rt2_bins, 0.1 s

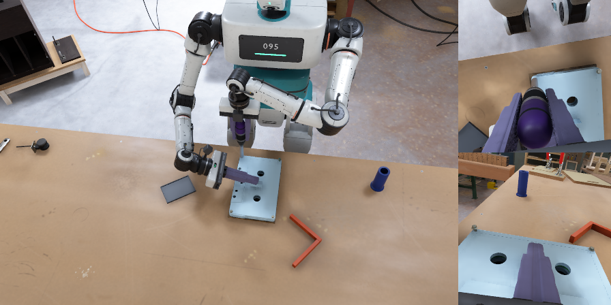R 419 -18 66, -1 95 -32, 100 1 1, 0. L 295 -82 155, 1 0 -100, 2 100 0, 35. Base. Camera 1151 72 1210, -59 -14 -80, -16 99 -5

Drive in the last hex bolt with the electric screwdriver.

0 128 128 128 128 128 128 255 128 128 128 128 128 128 206 128 128 128
